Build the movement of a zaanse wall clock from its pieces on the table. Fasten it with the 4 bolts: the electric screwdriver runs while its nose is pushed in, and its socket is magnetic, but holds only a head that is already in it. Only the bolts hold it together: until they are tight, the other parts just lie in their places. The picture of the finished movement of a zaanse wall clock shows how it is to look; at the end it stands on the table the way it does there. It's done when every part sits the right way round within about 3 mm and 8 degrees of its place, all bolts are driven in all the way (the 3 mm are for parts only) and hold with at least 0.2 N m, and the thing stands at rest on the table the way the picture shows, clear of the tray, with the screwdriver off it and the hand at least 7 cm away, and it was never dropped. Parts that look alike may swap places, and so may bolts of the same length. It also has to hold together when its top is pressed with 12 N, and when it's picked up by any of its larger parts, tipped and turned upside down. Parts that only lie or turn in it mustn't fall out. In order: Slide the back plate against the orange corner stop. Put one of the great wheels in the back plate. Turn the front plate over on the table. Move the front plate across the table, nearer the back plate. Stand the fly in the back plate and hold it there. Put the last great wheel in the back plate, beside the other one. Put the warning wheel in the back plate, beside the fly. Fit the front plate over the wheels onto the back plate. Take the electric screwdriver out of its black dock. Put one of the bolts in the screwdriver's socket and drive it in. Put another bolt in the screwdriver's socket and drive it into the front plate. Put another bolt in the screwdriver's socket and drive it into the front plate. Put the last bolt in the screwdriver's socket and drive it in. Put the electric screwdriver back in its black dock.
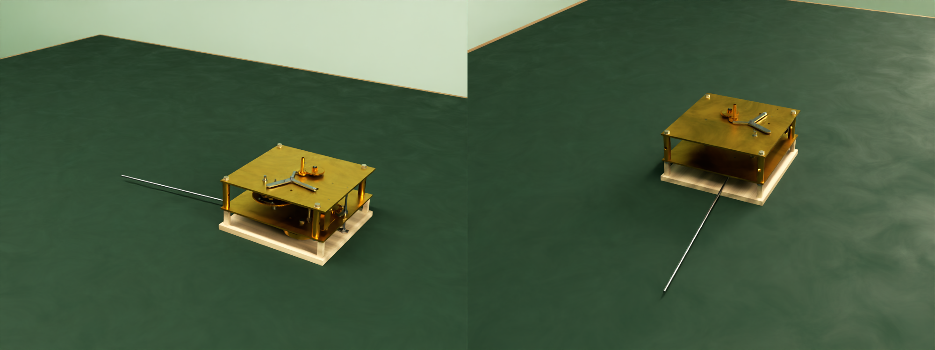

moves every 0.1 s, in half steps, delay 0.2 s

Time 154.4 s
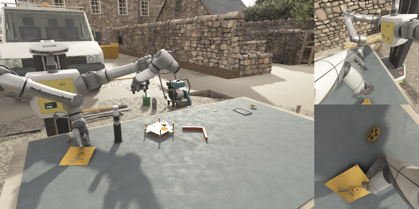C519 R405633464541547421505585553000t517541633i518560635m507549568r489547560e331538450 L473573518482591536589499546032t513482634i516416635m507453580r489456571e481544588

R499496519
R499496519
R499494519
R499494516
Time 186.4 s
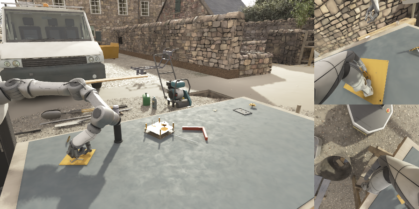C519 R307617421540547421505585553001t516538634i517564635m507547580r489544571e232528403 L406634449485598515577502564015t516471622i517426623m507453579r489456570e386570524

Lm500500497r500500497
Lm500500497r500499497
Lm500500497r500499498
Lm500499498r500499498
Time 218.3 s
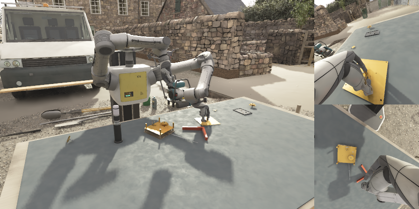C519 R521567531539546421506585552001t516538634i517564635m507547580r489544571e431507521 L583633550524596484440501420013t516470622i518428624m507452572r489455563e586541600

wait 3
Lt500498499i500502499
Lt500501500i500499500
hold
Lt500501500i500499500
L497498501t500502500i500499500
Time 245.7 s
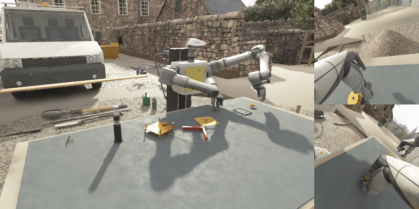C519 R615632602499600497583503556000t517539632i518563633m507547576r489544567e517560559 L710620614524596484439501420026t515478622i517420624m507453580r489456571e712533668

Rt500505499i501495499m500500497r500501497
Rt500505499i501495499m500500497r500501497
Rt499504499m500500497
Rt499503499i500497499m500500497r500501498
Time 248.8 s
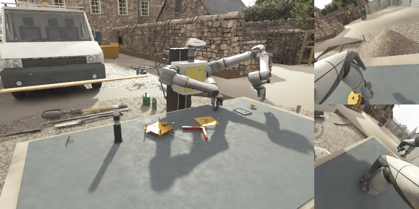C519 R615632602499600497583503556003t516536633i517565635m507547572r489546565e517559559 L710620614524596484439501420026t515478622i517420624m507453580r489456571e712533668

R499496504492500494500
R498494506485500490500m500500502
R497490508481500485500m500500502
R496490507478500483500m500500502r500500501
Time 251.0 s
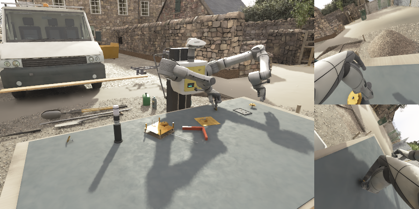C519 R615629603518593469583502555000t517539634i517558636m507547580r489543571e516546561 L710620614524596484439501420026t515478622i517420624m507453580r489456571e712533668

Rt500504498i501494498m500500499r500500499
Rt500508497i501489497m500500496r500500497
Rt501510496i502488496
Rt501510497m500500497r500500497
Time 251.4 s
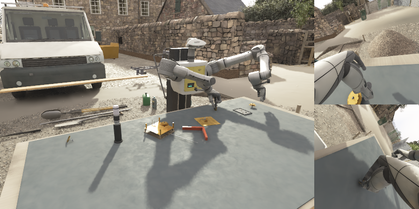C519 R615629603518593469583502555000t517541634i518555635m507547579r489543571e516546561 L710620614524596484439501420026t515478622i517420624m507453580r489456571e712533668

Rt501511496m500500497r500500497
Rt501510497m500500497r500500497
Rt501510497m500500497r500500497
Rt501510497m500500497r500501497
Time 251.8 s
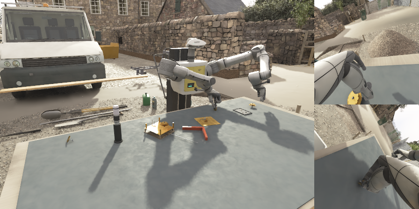C519 R615629603518593469583502555000t517541634i519554635m507547575r489543567e516546561 L710620614524596484439501420026t515478622i517420624m507453580r489456571e712533668

Rt501510497m500500497r500501497
Rt501510496m500500497r500501497
Rt501510496m500500497
Rm500501498r500501498
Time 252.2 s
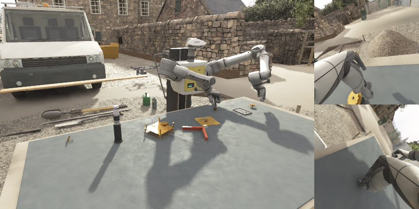C519 R615629603518593469583502555000t517542634i519554635m507548571r489544563e516546561 L710620614524596484439501420026t515478622i517420624m507453580r489456571e712533668

Rt501510497m500501498
Rt501510497r500502499
Rt501510497
hold
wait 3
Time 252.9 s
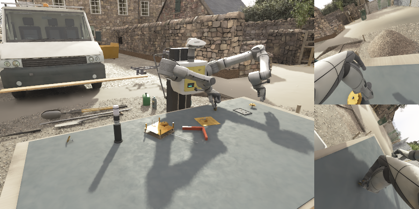C519 R615629603518593469583502555000t517542634i519554635m507549568r489547560e516546561 L710620614524596484439501420026t515478622i517420624m507453580r489456571e712533668

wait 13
Rt503510497
Rt503510497
Rt503510497
Rt503510497
Rt503510496
Rt503510496
Rt503510496
Rt503510497
Rt503510497
Rt503510497
Rt503510497
Rt503510497
Rt504510497
Rt504510497
Rt504510497
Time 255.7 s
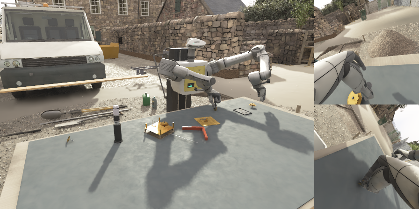C519 R615629603518593469583502555000t517542634i519554635m507549568r489547560e516546561 L710620614524596484439501420026t515478622i517420624m507453580r489456571e712533668

Rt504510497
Rt504510497
Rt504510497
Rt504510496
Rt504510496
Rt504510496
Rt504510497
Rt504510497 Lt500501502i500498503
Rt504510497 Lt498508508i499489509
Rt504510497 Lt496520511i499477511
Rt504510497 Lt495527509i500473507
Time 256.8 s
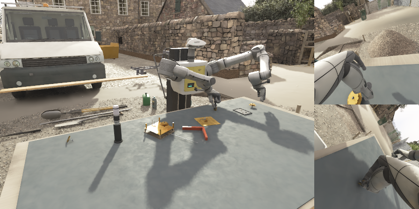C519 R615629603518593469583502555000t517542634i519554635m507549568r489547560e516546561 L710620614524596484439501420027t515479623i516418626m507453580r489456571e712533668

Rt504510497 Lt496523503i501483502
Rt505510497 Li501492499
Rt505510497
Rt505510497 Lt500502499
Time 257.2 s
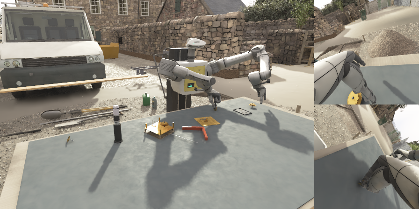C519 R615629603518593469583502555000t517542634i519554635m507549568r489547560e516546561 L710620614524596484439501420069t509507634i516390635m507453580r489456571e712533668

Rt505510497 Li500499500
Rt505510497
Rt505510497
Rt505510497
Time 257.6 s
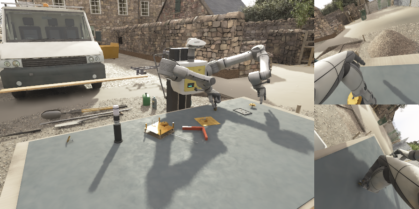C519 R615629603518593469583502555000t517542634i519554635m507549568r489547560e516546561 L710620614524596484439501420073t509510633i516388634m507453580r489456571e712533668

Rt505510496
Rt505510496
Rt505510497
Rt505510497
Rt505510497
Rt505510497
Rt505510497
Rt506510497
Rt506510497
Rt506510497
Rt506510497
R499496502t506510497 Lt501496501i500503501
R499492502t506510497 L496496502t500494502i500502501
R499482502t506510496e497486505 L496496502502500501500t500490502i500506502m500500498r500500498
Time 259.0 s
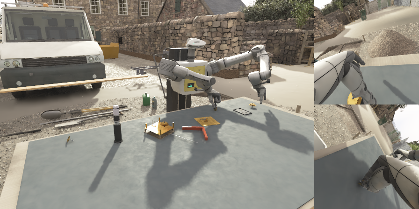C519 R615629603518593469583502555000t517542634i519554635m507549568r489547560e516546561 L710620614524596484439501420073t509510633i516388634m507453580r489456571e712533668

R499472502t506510496 L493494503t500487502i500510503m500500496r500500497
R499460502t506510497 L492494504502502501500t500490501i500507502r500500497
R499454502t506510497 L489494505502502504500t499492500i500507501m500500497r500500497
R499446502t506510497e485472512 L488494504502502504500t499497500i500502501m500500497r500500497
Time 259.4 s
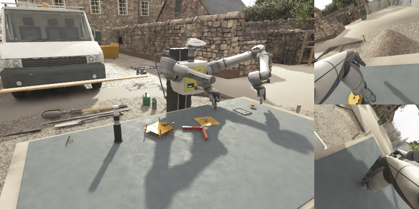C519 R615626603518593469583502555000t517542633i519554635m507549568r489547560e515544562 L709619614523596484439502421060t510500635i516395636m507453578r489456569e712533668

R501436503t506510497 L488492504503502502500t499496500i500503501m500500497r500500497
R501430503t506510497 L489492505503502502500t499500500i500498500m500500497r500499497
R498434499t506510497 L489494505503502502500t499497499i500502500m500500497r500499497
R498446499t506510497 L491494503503502502500t499500499i500500499m500500497r500499497
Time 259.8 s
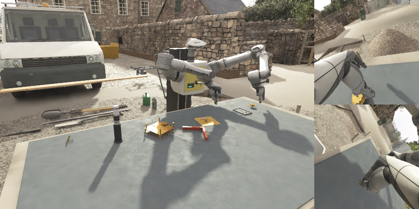C519 R615614603518593469583502555000t517542634i519554635m507549568r489547560e512537565 L707618615521597486438502422050t511493636i516402638m507453574r489456566e712533668

R500462500t506510497 L489492502503502502500t499497499i500502500m500500497r500499497
R499476502t506510497 L485492504504502505500t499498499i500502499m500499497
R499490502t506510497 L478492507506504506500t499495500i500505500r500499498
Rt506510497 L467492509511506509500t499494499i500506499r500499499
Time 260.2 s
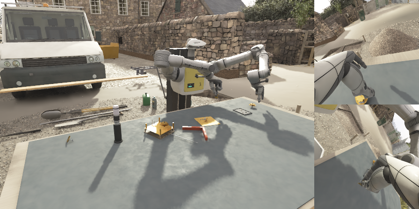C519 R615603603518593469583502555000t517542634i519554635m507549568r489547560e508533567 L705617615519597488437503422047t512491635i516403637m507453570r489455562e712532668

Rt506510497 L445492514519510515500t499493499i500506499m500499499
Rt506510497 L438494517521510516500t499494499i500505499
Rt506510496 L452496514516508513500t500492499i501507499e486492478
Rt506510496 L475498509509506508500t500490499i500509499
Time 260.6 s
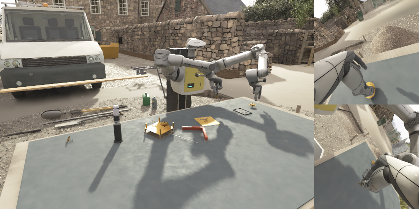C519 R615602603518593469583502555000t517542634i519554635m507549568r489547560e508533567 L698615618511599496433504426038t513485634i517410637m507452568r489454560e710532666

Rt506510497 L489498505t501489499i501511498
Rt506510497 L496500502502500501500t500490499i500510498
Rt506510497 Lt499506501i499498500m500502509r500503508
Rt506510497 Lm500501509r500502508
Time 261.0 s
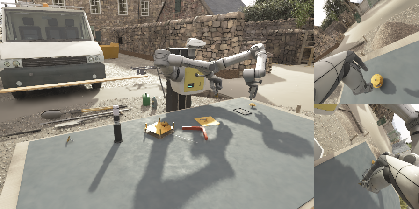C519 R615602603518593469583502555000t517542633i519554635m507549568r489547560e508533567 L691615620505600503429506429023t515475633i517420635m507451568r489454560e709530664

Rt506510497
Rt506510497 Lm500500506r500500505
Rt506510497
Rt506510497
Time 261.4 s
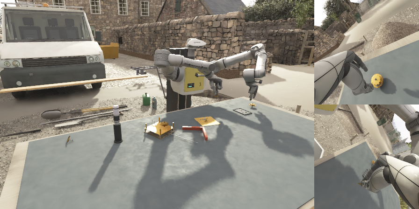C519 R615602603518593469583502555000t517542634i519554635m507549568r489547560e508533567 L691615620505600503430506429028t514479634i516419635m507453576r489456568e708530663

Rt506510497
Rt506510497
Rt506510497
Rt506510497
Rt506510497
Rt506510497
Rt506510497
Rt506510496
Rt506510496
Rt506510497
Rt506510497
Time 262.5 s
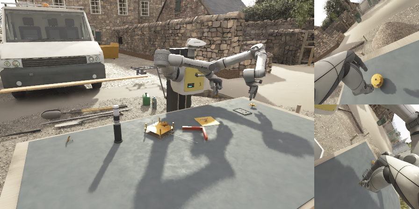C519 R615602603518593469583502555000t517542634i519554635m507549568r489547560e508533567 L691615620505600503430506429028t513480634i516418635m507453580r489456571e708530663

Rt506510497
Rt506510497
Rt506510497
Rt506510497
Rt506510497
Rt506510497
Rt506510497
Rt506510497
Rt506510497
Rt506510497
Rt506510497
Rt506510497
Rt506510497
Rt506510496
Rt506510496
Rt506510497
Rt506510497
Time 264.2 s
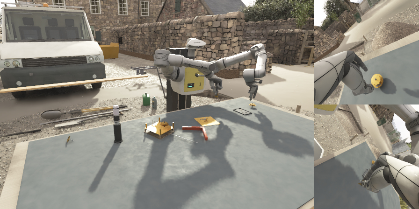C519 R615602603518593469583502555000t517542634i519554635m507549568r489547560e508533567 L691615620505600503430506429028t513480634i516418635m507453580r489456571e708530663

Rt506510497
Rt506510497
Rt506510497
Rt506510497
Rt506510497
Rt506510497
Rt506510497
Rt506510497
Rt506510497
Rt506510497
Rt506510497
Rt506510497
Rt506510496
Rt506510496
Rt506510497
Rt506510497
Rt506510497
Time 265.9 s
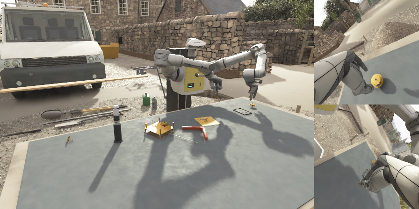C519 R615602603518593469583502555000t517542633i519554635m507549568r489547560e508533567 L691615620505600503430506429028t513480634i516418635m507453580r489456571e708530663

Rt506510497
Rt506510497
Rt506510497
Rt506510497
Rt506510497
Rt506510497
Rt506510497
Rt506510497
Rt506510497
Rt506510497
Rt506510497
Rt506510496
Rt506510496
Rt506510497
Rt506510497
Rt506510497
Rt506510497
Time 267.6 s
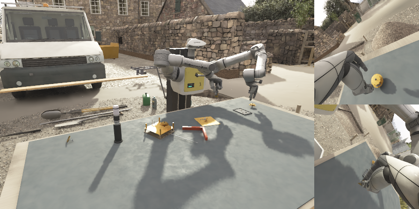C519 R615602603518593469583502555000t517542634i519554635m507549568r489547560e508533567 L691615620505600503430506429028t513480634i516418635m507453580r489456571e708530663

Rt506510497
Rt506510497
Rt506510497
Rt506510497
Rt506510497
Rt506510497
Rt506510497
Rt506510497
Rt506510497 L500504500
Rt506510497 L501510498
Rt506510496 L505524496
Rt506510496 L508534496
Rt506510497 L507536497
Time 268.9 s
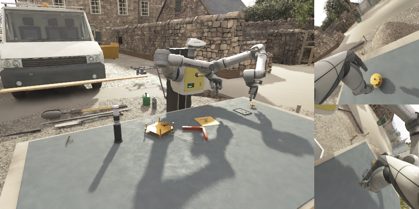C519 R615602603518593469583502555000t517542634i519554635m507549568r489547560e508533567 L691617619505600503430506429028t513480634i516418635m507453580r489456571e709531663

Rt506510497 L504532498
Rt506510497 L502526501
Rt506510497 L501518503e498508492
Rt506510497 L499512502
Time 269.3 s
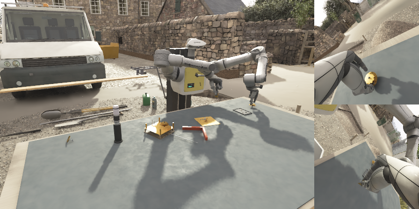C519 R615602603518593469583502555000t517542634i519554635m507549568r489547560e508533567 L693625618505600504430506429028t513480634i516418635m507453580r489456571e709535660

Rt506510497 L499506502
Rt506510497 L499502502
Rt506510497
Rt506510497
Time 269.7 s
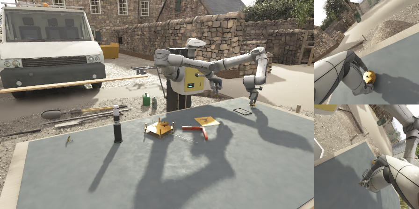C519 R615602603518593469583502555000t517542634i519554635m507549568r489547560e508533567 L693627618505600503430506429029t513480634i516418635m507453580r489456571e709537659

Rt506510497
Rt506510497
Rt506510497
Rt506510497 Lt500496500i500502500
Rt506510497 Lt501494500i500505500
Rt506510496 Lt500498500
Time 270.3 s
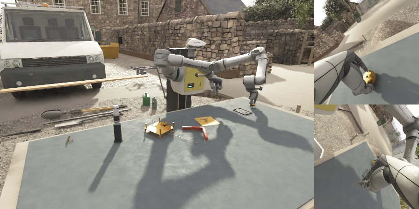C519 R615602603518593469583502555000t517542634i519554635m507549568r489547560e508533567 L693627618505600503430506429029t513481634i516418635m507453580r489456571e709537659

Rt506510496 Li501500500
Rt506510497 Lt500495499i500504499m500500499
Rt506510497 Lt501492499i501505499m500500497r500500497
Rt506510497 Li500506499m500500496
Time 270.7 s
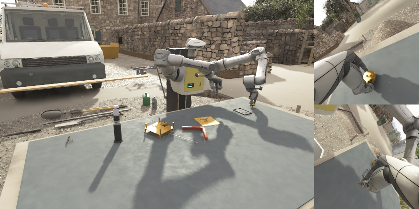C519 R615602603518593469583502555000t517542633i519554635m507549568r489547560e508533567 L693627618505600503430506429025t514479634i517421635m507453580r489456571e709537659

Rt506510497 Lt500492499r500500497
Rt506510497 Lt500493499i500506499m500500497r500500497
Rt506510497 Lt500493499i500507499m500500497
Rt506510497 Lt500492499i501508499m500500497r500499497
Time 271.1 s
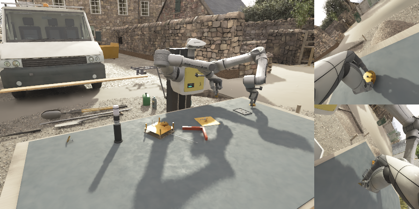C519 R615602603518593469583502555000t517542634i519554635m507549568r489547560e508533567 L693627618505600503430506429019t515474634i516424635m507453576r489456568e709536659

Rt506510497 Lt500490498i501509499m500500497r500499497
Rt506510497 Lt501488498i502511498m500500497
Rt506510497 Lt501487497i502513497r500499498
Rt506510497 Lt501486497i502514497m500499497r500499498
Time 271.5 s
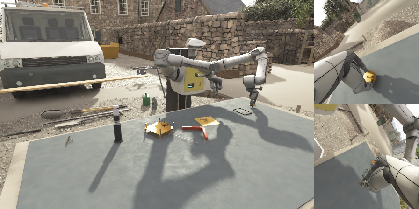C519 R615602603518593469583502555000t517542634i519554635m507549568r489547560e508533567 L693627618505600503430506429018t515473634i516425635m507453572r489455564e709537659

Rt506510497 Lt501487497r500499498
Rt506510497 Lt501487497m500499498r500499498
Rt506510496 Lt501487497
Rt506510496 Lt500487497m500499499
Rt506510497 Lt500487497
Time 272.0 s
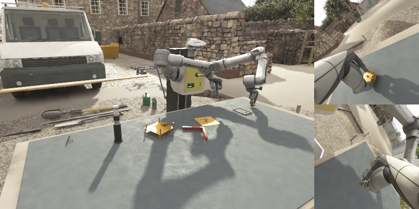C519 R615602603518593469583502555000t517542634i519554635m507549568r489547560e508533567 L693627618505600503430506429018t515473634i517425635m507452569r489454561e709537659

Rt506510497 Lt500487497
Rt506510497 Lt500487497
Rt506510497 Lt500487497
Rt506510497 Lt500487497
Rt506510497 Lt500487497
Rt506510497 Lt500487497i501515496
Rt506510497 Lt500487497
Rt506510497 Lt500487497
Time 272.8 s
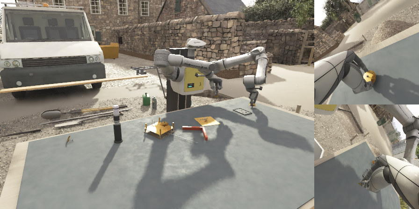C519 R615602603518593469583502555000t517542634i519554635m507549568r489547560e508533567 L693627618505600503430506429019t515473634i517425635m507451568r489453561e709537659

Rt506510497 Lt500487497
Rt506510497 Lt500487497
Rt506510497 Lt500487497
Rt506510497 Lt500487497
Rt506510497 Lt500487497
Rt506510496 Lt500487497
Rt506510496 Lt500487497i503515497
Rt506510497 Lt499487497
Rt506510497 Lt499487497
Rt506510497 Lt499487497i502515496
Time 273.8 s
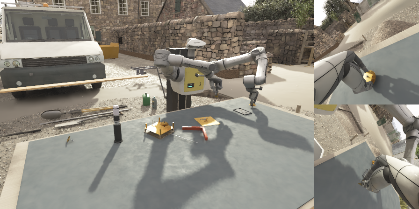C519 R615602603518593469583502555000t517542633i519554635m507549568r489547560e508533567 L693627618505600503430506429019t515473634i516425635m507451568r489453561e709537659

Rt506510497 L500502500t499487497
Rt506510497 Lt499487497
Rt506510497 Lt499487497
Rt506510497 L499502502t499487497
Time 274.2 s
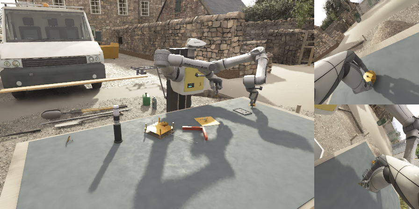C519 R615602603518593469583502555000t517542634i519554635m507549568r489547560e508533567 L693627618505600503430506429019t515473634i517425635m507451568r489453561e709537659

Rt506510497 Lt499487497
Rt506510497 Lt499487497
Rt506510497 Lt499487497
Rt506510497 Lt499487497
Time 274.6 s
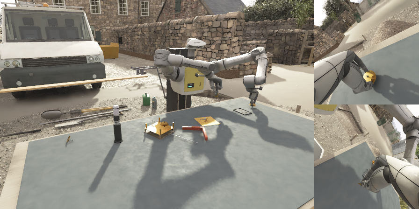C519 R615602603518593469583502555000t517542634i519554635m507549568r489547560e508533567 L693627618505600503430506429019t515473634i517425635m507451568r489453561e709537659

Rt506510497 Lt499487497
Rt506510497 Lt499487497
Rt506510496 Lt499487497
Rt506510496 Lt499487497
Rt506510497 Lt499487497
Rt506510497 Lt499487497
Rt506510497 L499498502t499487497
Rt506510497 L499492502t499487497
Rt506510497 L501482503t499487497
Rt506510497 L501470503t499487497
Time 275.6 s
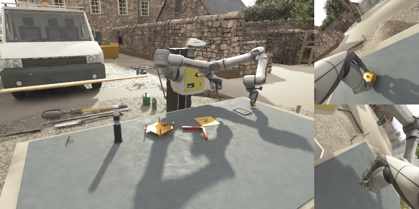C519 R615602603518593469583502555000t517542634i519554635m507549568r489547560e508533567 L693627618505600503430506429019t515473634i517425635m507451568r489453561e709536659

Rt506510497 L501454503t499487497
Rt506510497 L499444502t499487497
Rt506510497 L499444502t499487497
Rt506510497 L499448502t499487497e493474510
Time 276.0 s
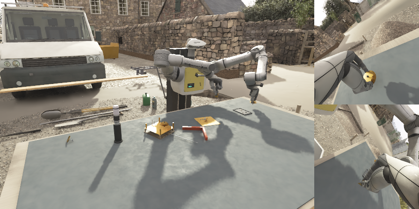C519 R615602603518593469583502555000t517542634i519554635m507549568r489547560e508533567 L693620618505600503430506429019t515473634i517425635m507451568r489453561e709534662

Rt506510497 L499462502502500501500t499487497
Rt506510497 L497476501t499487497e488480499
Rt506510497 L498488499t499487497
Rt506510497 Lt499487497
